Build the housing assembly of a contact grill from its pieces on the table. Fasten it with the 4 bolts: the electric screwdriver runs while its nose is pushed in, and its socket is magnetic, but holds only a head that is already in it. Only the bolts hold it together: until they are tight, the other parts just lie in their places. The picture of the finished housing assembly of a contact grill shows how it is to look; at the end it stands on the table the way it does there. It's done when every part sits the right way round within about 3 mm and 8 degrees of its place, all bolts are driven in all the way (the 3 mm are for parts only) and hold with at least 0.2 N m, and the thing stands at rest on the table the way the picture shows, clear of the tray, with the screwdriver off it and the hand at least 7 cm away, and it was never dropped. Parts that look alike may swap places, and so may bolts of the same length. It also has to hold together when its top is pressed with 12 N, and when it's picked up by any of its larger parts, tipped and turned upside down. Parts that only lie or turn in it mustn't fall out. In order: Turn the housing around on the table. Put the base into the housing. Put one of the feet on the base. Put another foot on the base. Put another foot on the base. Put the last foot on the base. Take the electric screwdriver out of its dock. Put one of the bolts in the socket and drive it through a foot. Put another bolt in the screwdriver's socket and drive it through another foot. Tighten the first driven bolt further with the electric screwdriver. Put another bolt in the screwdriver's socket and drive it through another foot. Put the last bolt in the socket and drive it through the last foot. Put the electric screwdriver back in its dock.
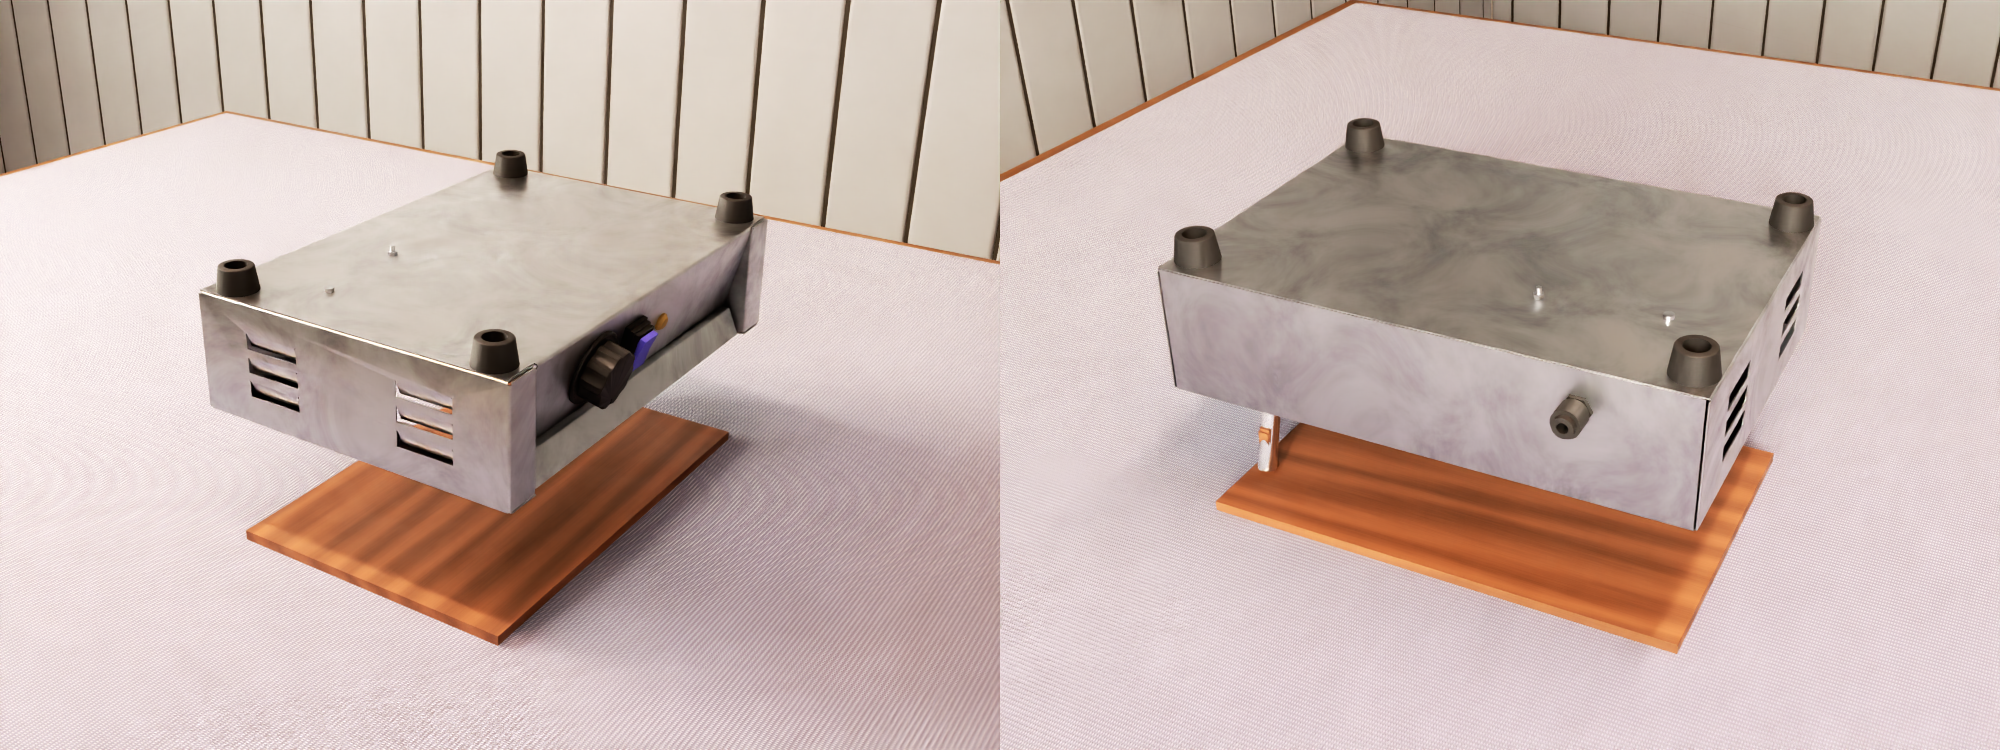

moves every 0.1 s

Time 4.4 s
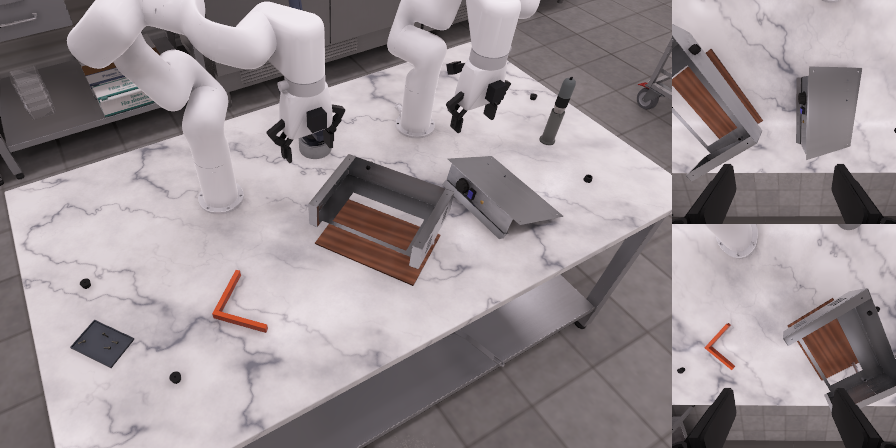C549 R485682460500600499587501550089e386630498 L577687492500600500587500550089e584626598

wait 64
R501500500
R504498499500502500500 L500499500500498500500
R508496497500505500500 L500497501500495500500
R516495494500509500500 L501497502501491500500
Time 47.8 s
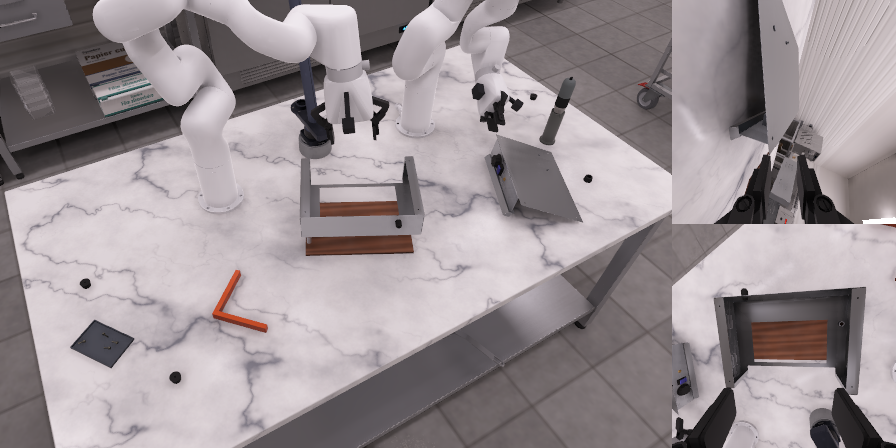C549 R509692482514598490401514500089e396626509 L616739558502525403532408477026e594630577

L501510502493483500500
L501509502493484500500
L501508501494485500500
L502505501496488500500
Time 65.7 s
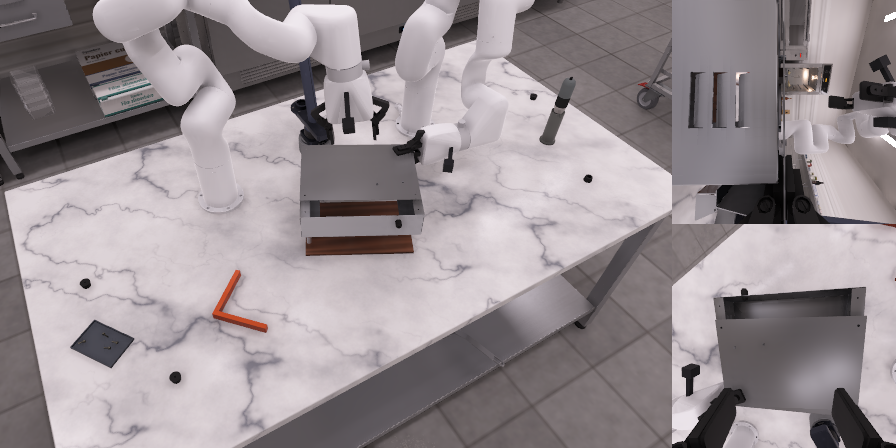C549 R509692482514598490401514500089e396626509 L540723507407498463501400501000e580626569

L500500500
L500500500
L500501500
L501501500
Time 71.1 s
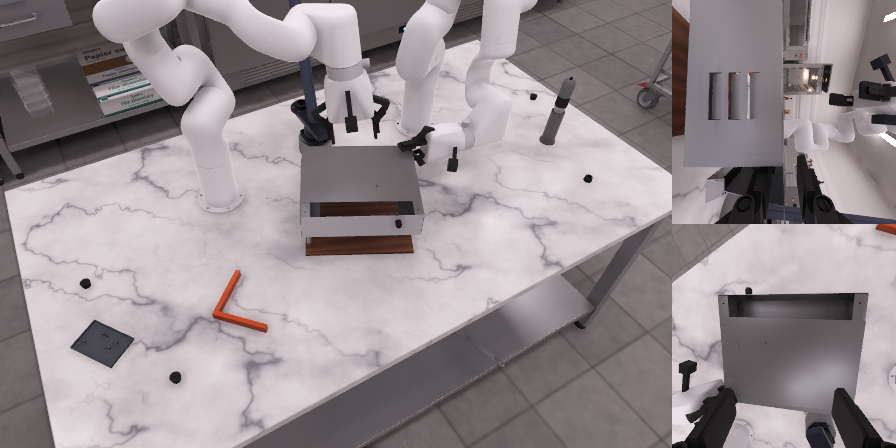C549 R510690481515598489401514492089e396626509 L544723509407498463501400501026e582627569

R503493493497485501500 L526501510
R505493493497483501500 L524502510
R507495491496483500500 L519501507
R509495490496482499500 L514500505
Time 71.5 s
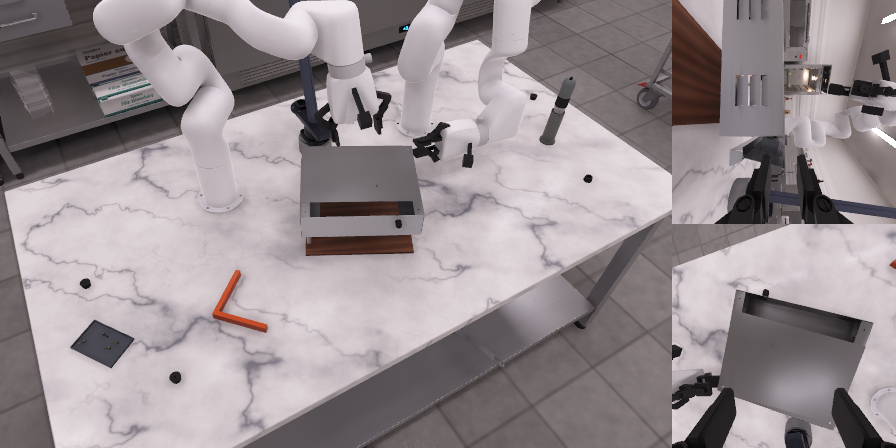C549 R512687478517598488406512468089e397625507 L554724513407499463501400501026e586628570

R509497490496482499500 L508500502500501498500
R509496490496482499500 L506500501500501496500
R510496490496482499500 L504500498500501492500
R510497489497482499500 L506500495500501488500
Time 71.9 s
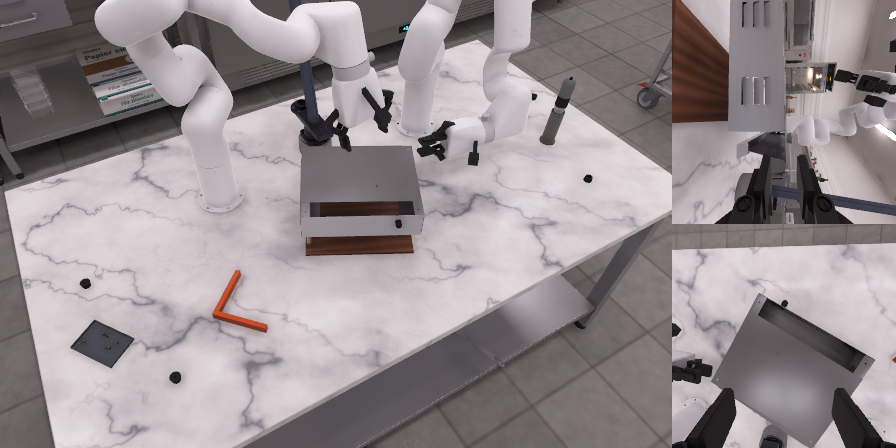C549 R516686474521597488418511443089e399625505 L557724514407504464495400501026e583627572

R509498489497482499500 L505498490500502485500
R508498489497482498500 L504497485500502483500
R507499490497483497500 L502497481499502483500
R507499489497483497500 L501497479499502483540
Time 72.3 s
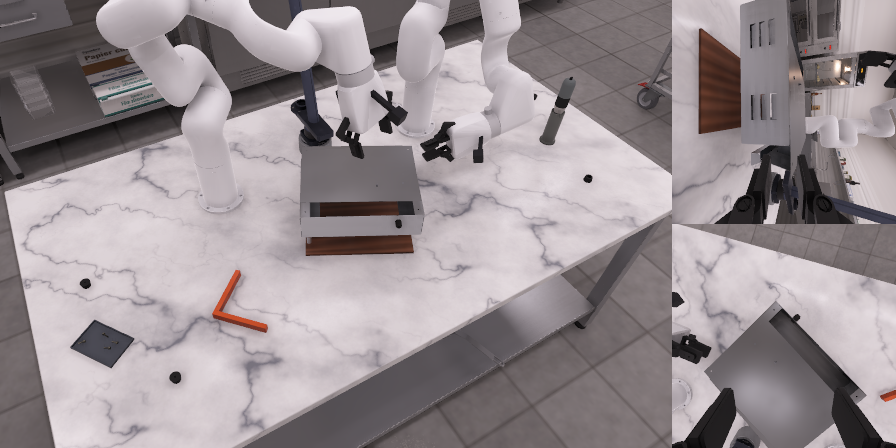C549 R520685469526596490437509423089e400624503 L559723508409526466472404502026e571623577

R507499489497482497500 L500496477499502483540
R506501488497482497500e500500491 L499494475498502482540
R504501488497483497500 L498492476498502483540
R502502489498483497500 L496490475498502482540
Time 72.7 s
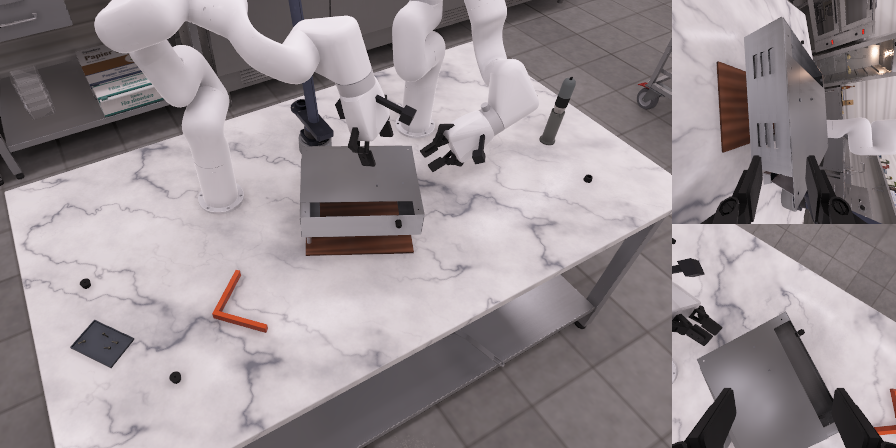C549 R522685465531595493457508410089e401624500 L559721499417545469451413505044e560622581

R501501491498483497500 L494491478498501482500
R498503491498482497500 L491488477497501482500
R496503493498482496500 L490489482498500483500
R493505493499483496500 L488488484498500482500
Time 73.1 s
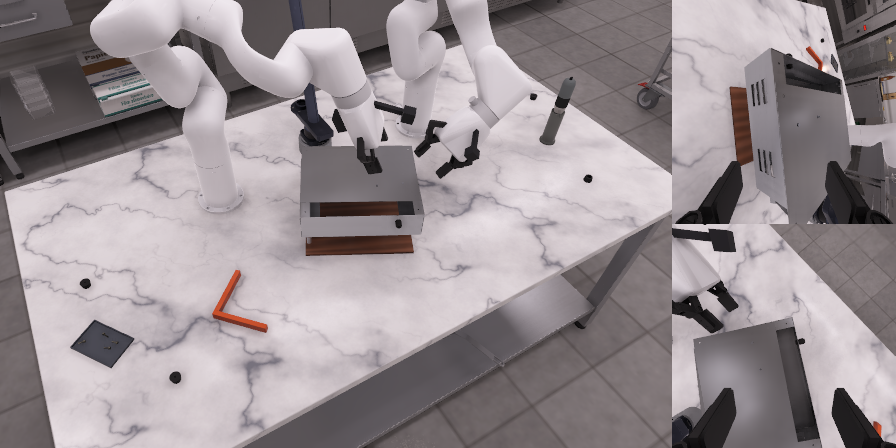C549 R522686460537593500486506401089e399625497 L555716488432567469428431508080e550623588

R492505495499482496500 L486488489498500482500
R491505496499482496500 L484488495499500483500
R490505496500483497500 L482488502500499483500e467514527
R488505497500482497500 L477487507501498483500
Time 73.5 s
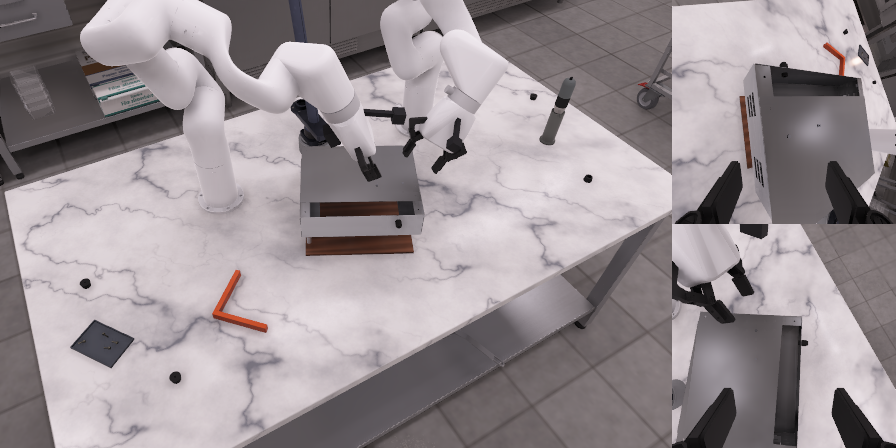C549 R519688459540591508510505401089e395626494 L550712485449580468415449509080e538627598

R488504497500482496500e487507487 L474489516502497484500
R488506498500482496500 L472491525502497485500
R488506498500483496500 L474496533503498486500
R487506499501482496500 L474501540504498487500
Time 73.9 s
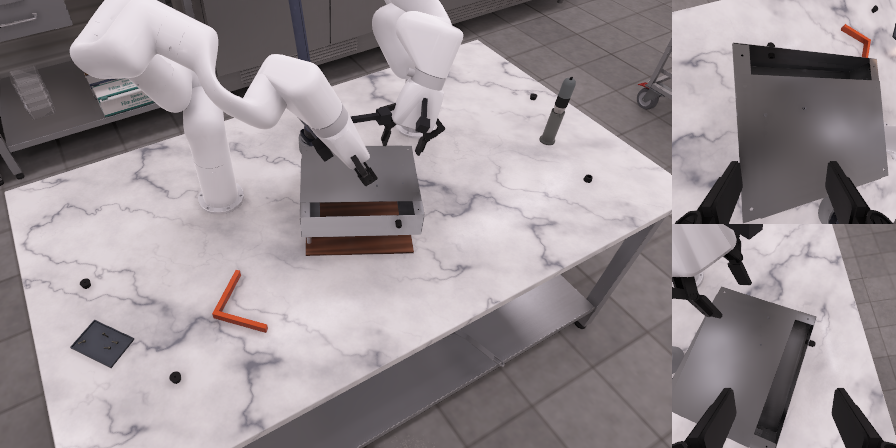C549 R513691457542588521540503408089e390629489 L537707495473591470404473504080e524640616

R488506499501483497500 L478506541504497490500e487541544
R489507500501483497500 L479509541504498491500
R489508500501482497500 L482514541505498491500
R490507499502482497500 L485518538504498492500
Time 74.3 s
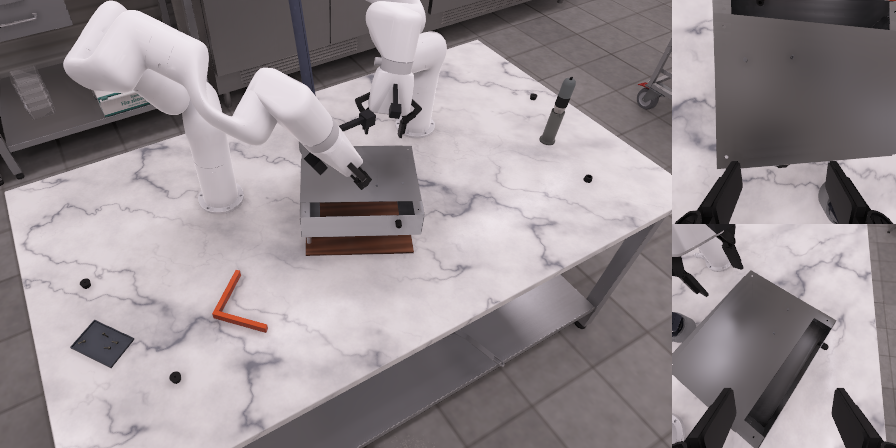C549 R508694457539586532560502420089e388632483 L529710511487595473401486499080e521658635

R491508500502482497500 L488521532504499492500e509529526
R492508499502483497500 L492521523503500493500
R494508498502484497500 L494517514502501495500
R496506498502486498500 L497511507502500497500
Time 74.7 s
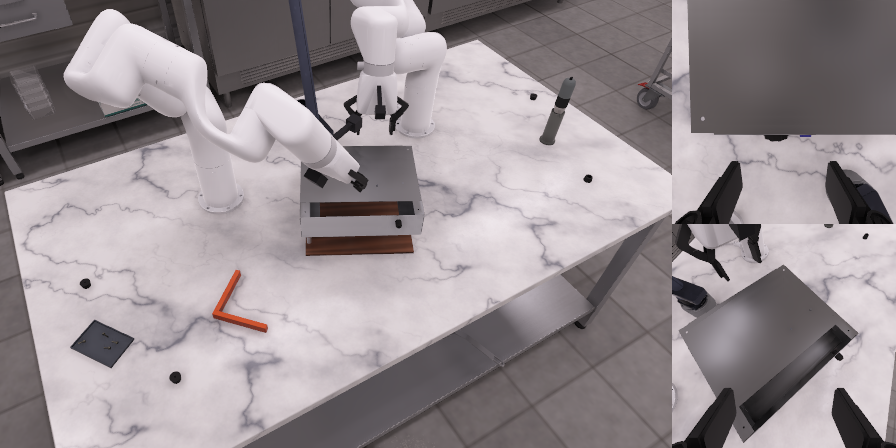C549 R504697457533583545581500441089e389633477 L524720523499597477400498497080e525668644

R496505499501490499500e504503488 L498504503501500499500
R498503500501494499500
L500500500
R500500500500499500500
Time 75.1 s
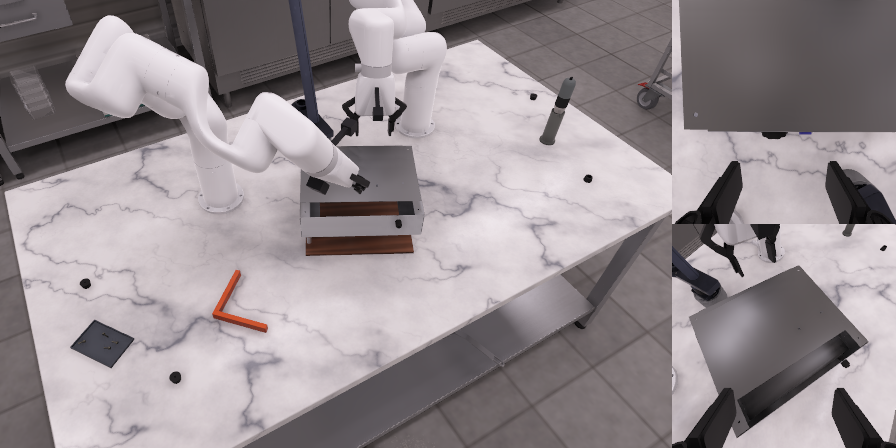C549 R503699456529582550586500450089e391634474 L524721524500597478400499497080e525668645

hold
hold
hold
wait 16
Le509491500
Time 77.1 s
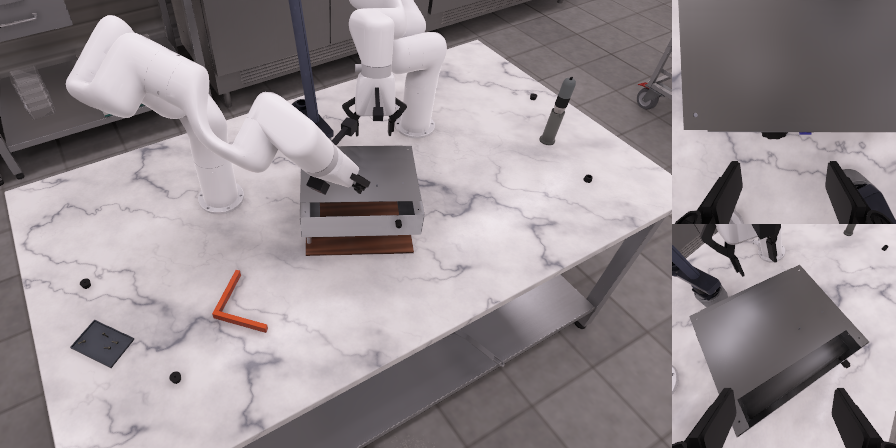C549 R503699456529582550587500450089e391634474 L524721524500598478400499497080e525668645

Le517481500
L500502499e517481499
L499505498e511485497
L499510496
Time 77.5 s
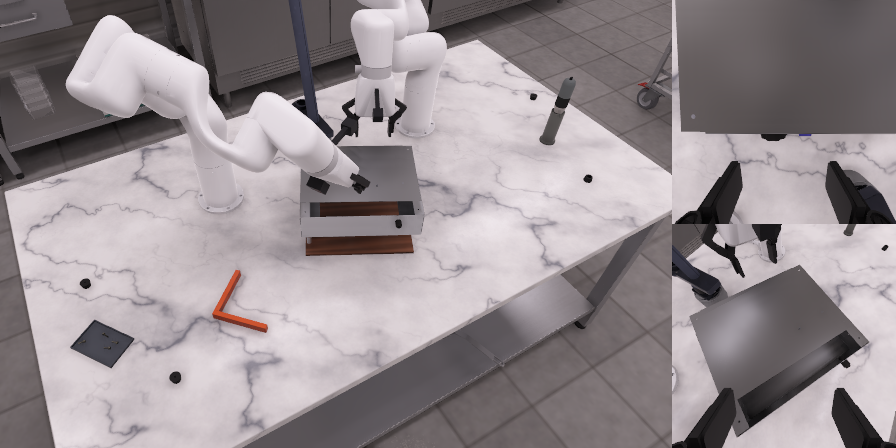C549 R503699456529582550587500450089e391634474 L523722524500598478400499497080e532661644

L499516493
L499519491
L499520490
L500518490499501500500
